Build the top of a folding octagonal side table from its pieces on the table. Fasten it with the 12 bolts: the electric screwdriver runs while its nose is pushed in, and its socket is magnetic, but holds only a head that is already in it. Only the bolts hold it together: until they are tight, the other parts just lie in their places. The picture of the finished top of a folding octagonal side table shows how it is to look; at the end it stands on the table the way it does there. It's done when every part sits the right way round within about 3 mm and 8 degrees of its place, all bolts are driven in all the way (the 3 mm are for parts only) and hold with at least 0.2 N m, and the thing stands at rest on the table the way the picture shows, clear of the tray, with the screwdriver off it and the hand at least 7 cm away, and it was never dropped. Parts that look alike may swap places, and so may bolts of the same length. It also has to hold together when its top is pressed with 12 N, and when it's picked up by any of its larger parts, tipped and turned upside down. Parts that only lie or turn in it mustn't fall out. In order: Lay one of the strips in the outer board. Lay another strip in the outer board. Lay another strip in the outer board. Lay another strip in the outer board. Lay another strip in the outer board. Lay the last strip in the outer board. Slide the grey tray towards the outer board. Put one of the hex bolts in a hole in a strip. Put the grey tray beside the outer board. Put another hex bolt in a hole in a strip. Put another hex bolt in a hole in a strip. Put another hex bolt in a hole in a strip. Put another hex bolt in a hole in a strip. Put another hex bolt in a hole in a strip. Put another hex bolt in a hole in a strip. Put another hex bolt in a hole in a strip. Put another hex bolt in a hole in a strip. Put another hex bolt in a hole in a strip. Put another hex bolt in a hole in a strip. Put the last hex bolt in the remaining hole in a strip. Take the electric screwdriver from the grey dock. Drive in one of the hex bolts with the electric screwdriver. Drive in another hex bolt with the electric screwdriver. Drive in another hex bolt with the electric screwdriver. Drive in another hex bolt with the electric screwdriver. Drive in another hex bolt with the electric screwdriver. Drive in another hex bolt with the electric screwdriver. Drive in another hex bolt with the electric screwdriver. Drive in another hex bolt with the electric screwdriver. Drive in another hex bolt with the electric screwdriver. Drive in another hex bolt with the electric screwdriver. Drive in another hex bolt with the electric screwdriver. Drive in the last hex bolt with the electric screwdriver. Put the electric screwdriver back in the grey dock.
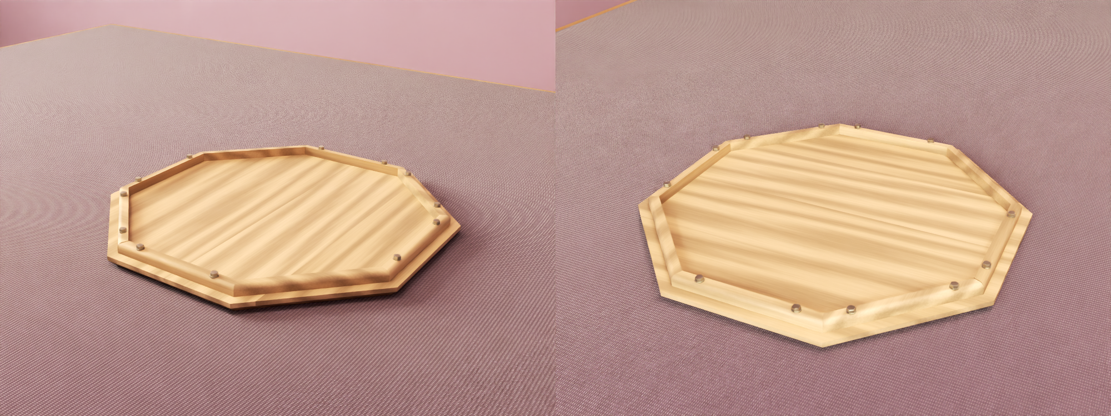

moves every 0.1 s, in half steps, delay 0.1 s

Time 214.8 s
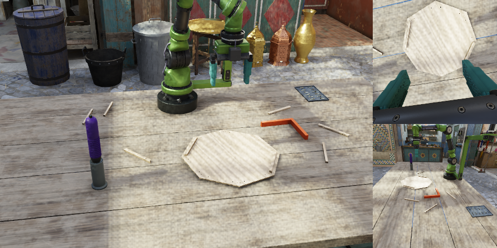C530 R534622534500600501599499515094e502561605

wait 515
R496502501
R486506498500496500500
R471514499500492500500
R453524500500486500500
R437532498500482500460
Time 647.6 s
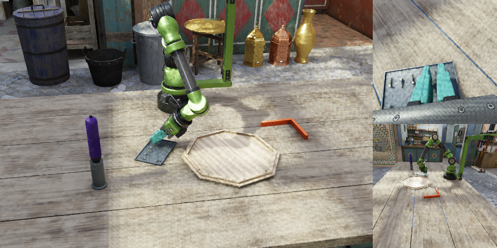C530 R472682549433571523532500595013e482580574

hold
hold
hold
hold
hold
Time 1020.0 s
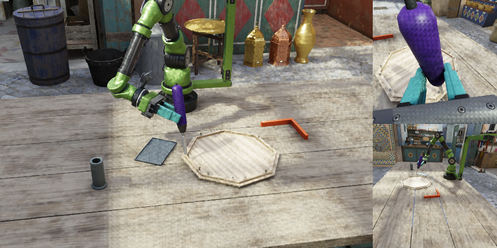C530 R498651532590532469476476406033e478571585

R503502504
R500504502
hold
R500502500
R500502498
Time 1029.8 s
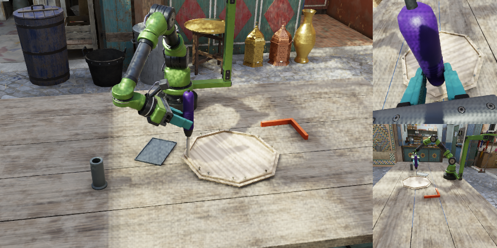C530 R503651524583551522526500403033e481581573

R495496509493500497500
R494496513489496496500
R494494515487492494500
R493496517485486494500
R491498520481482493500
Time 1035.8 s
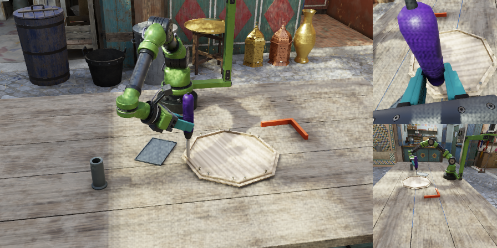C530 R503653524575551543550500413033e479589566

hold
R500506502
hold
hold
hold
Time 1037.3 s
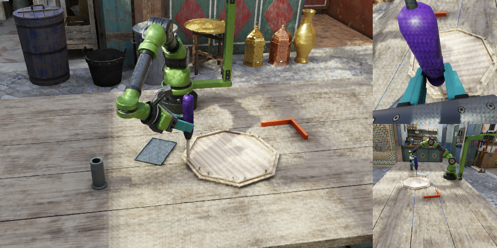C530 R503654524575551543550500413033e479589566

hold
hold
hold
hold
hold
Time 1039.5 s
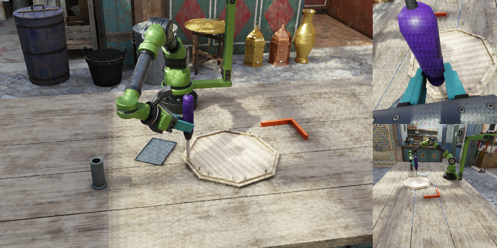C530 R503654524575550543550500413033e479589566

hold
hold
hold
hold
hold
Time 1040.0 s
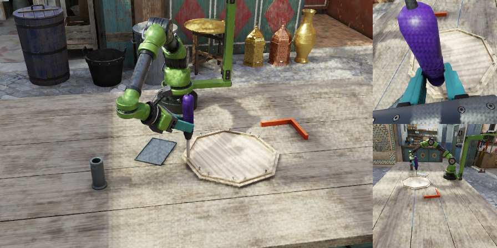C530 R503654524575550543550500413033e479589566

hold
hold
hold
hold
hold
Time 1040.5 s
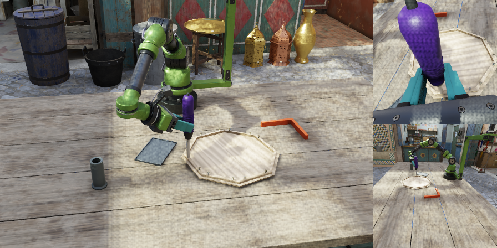C530 R503654524575550543550500413033e479589566

hold
hold
hold
hold
hold
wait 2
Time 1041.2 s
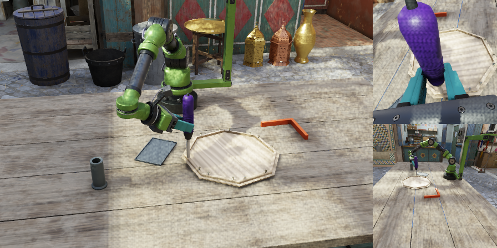C530 R503654524575550543550500413033e479589566

hold
hold
hold
hold
hold
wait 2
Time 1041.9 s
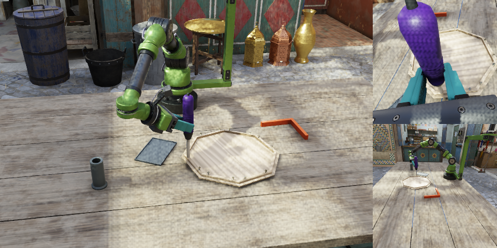C530 R503654524575550543550500413033e479589566

hold
hold
hold
hold
hold
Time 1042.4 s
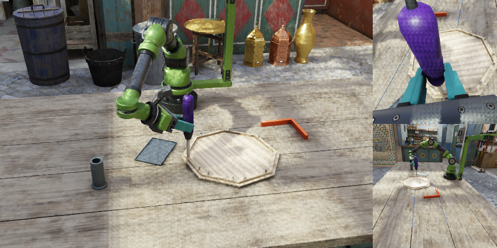C530 R503654524575550543550500413033e479589566

R500504502
R500500502
R499498504498500500500
R497498509494500499500
R492500515487500494500
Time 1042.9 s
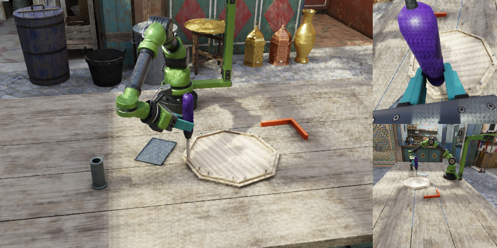C530 R503653525575551542550498413033e479588567

R489500522480498491500
R486502529476500490500e511474520
R487506531474500488500
R485508531473500486500
R487510531473498486500
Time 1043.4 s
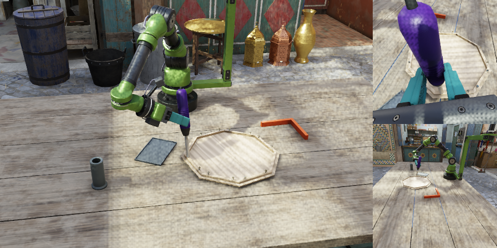C530 R500654532581551530548474416033e481582572

R488510526476498488500
R491508522480498491500
R494502513487500494500
R497494505
R498486500
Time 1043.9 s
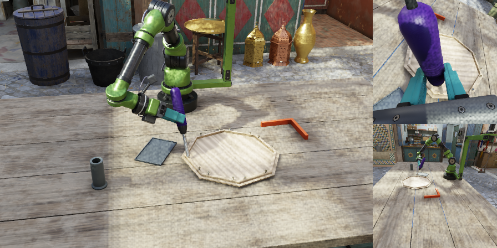C530 R497655537585548521545455423033e480578576

R500480498
R503474495502504498500
R509472490504508497500
R512478484507516495500
R517484479509524492500
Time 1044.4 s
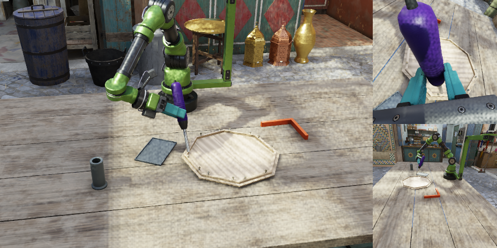C530 R498650536586547518541456420033e480576578

R520488474511528492500
R521490470513530492500
R521492468513532490500
R521494468511532490500
R521494466511532492500
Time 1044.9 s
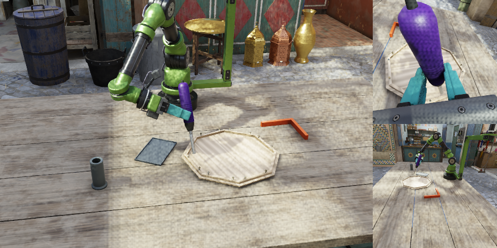C530 R503647528592539498513463408033e480574580

R519496466513532492500
R517498471513530492500
R518498475509526492500
R515500479507522493500
R509502482507516495500
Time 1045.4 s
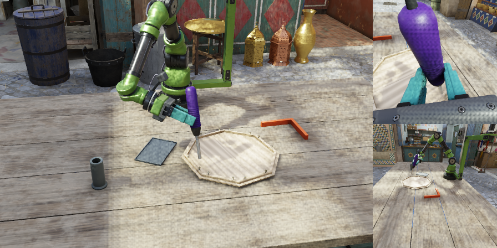C530 R508647520591533476485473405033e482573582

R506506487506510497500
R505510491502508498500
R501512496500506498500
R500510500
R498508500
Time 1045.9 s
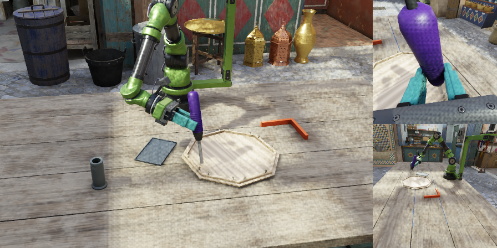C530 R510650517589532469476476406033e483573581

R498506500
hold
hold
R500500500
hold
hold
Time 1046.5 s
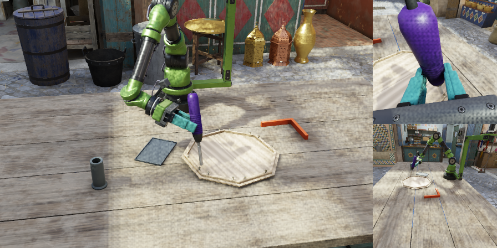C530 R509651517589532469476476406033e483574580

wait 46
R498498498
R493500497
R489500496
R491498493
R493500495
R498504498
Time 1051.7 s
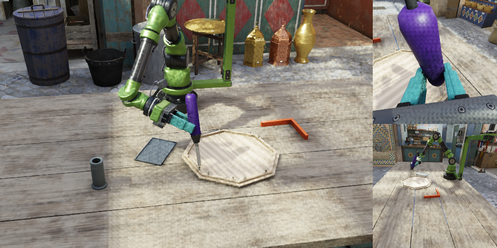C530 R508651516590532469476476406033e482575579

R500504500
R500504500
R502502498
hold
R501500496
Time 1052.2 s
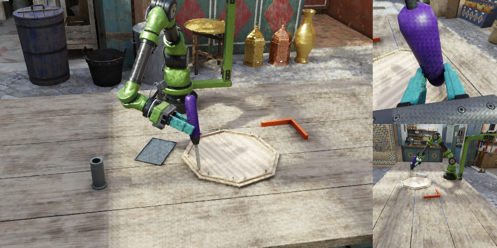C530 R508652516590532469476476406033e482575578

R501500496
R505498491507500503500
R509496482515500508500
R512494476522500513500
R512496474524500512500
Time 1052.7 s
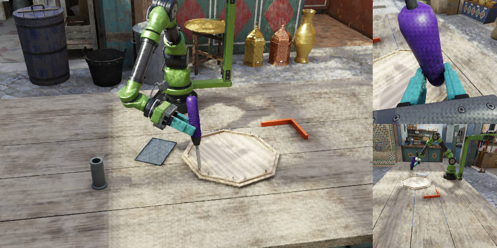C530 R509652514589537472477481405033e483575578

R512498476524502512500
R511500478524502512500
R509500482517500507500
hold
R500500500502500500500
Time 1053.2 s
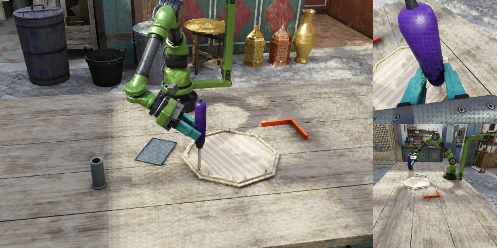C530 R512651507584551481478499403033e488576577

hold
hold
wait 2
R500502500
R498504500
R498508500
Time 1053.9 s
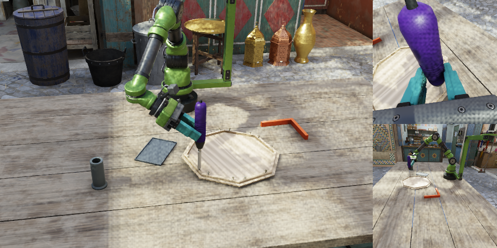C530 R512651507584551481478500403033e488576577

R500508500
R500510500
hold
R500508502
hold
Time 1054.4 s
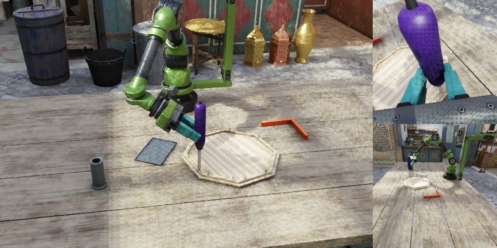C530 R512652507584551481478500402033e487577576

R500508500
R502508500
hold
hold
hold
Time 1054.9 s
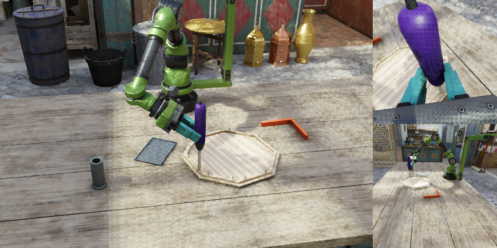C530 R512652507584551481478500402033e487577576

R500508500
hold
hold
hold
hold
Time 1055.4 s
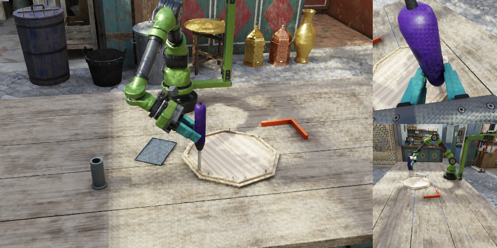C530 R512652507584551481478500402033e487577576

hold
R502508500
hold
R500506500
R500506500
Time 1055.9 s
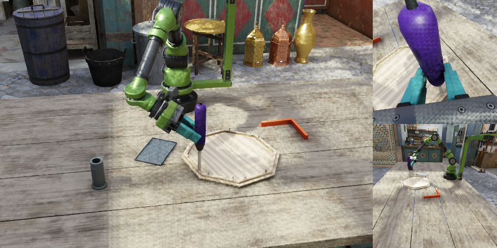C530 R512653507584551481478500402033e487577576

hold
hold
hold
hold
R502508502
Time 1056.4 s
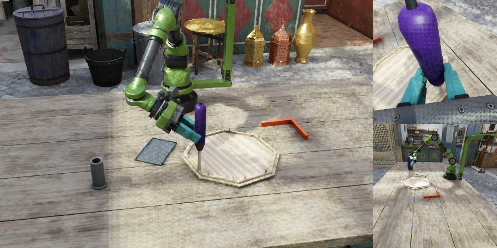C530 R512653507584551481478500402033e487577576

hold
R500506500
R500506500
hold
hold
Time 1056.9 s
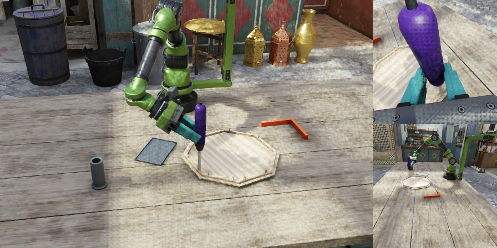C530 R512653507584551481478500402033e487577576

hold
R500508500
hold
hold
hold
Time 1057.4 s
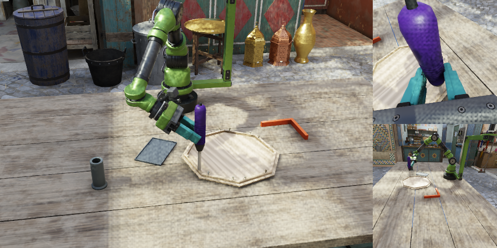C530 R512653507584551481478500402033e487577575

hold
R500506502
hold
hold
hold
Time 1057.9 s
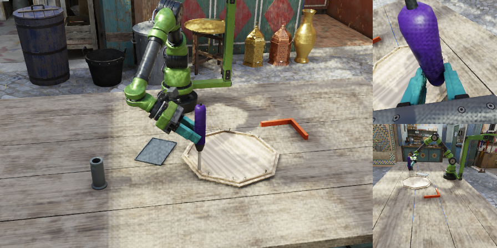C530 R512653507584551481478500403033e487577575

R500506502
hold
hold
hold
hold
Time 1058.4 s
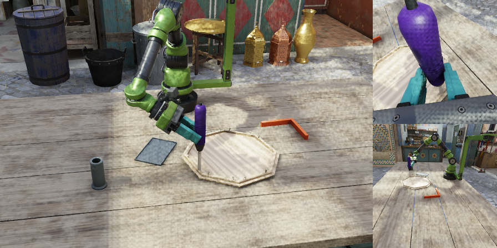C530 R512653507584551481478500402033e487577575

hold
hold
hold
hold
hold
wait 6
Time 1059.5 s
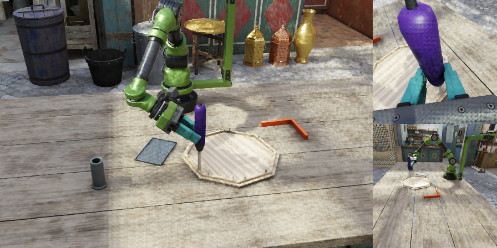C530 R512653507584551481478500403033e487577575

hold
hold
hold
hold
hold
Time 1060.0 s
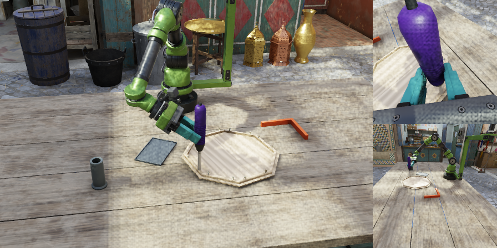C530 R512653507584551481478500403033e487577575

hold
hold
hold
hold
hold
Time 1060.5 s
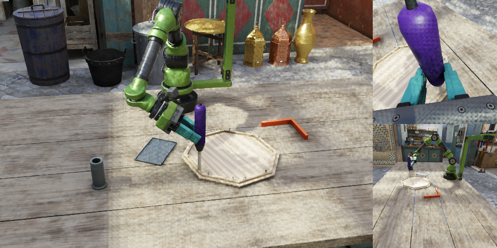C530 R512653507584551481478500403033e487577575

hold
hold
hold
hold
hold
hold
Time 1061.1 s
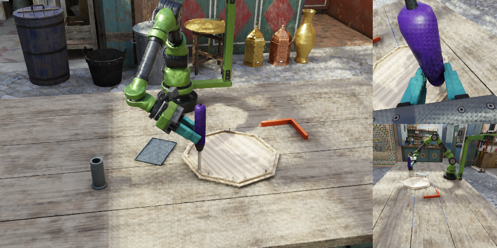C530 R512653507584551481478500403033e487577575

hold
hold
hold
hold
hold
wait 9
